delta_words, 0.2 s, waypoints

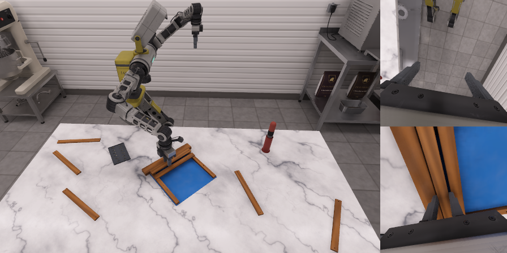R -134 948 810, 0 100 1, 62 0 -78, 26. L 30 569 1512, 0 100 0, 7 0 100, 110. Base. Camera 987, -1 65 76, 100 1 0

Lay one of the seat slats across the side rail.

R down 3 tipaway 0 close 4 L right 0
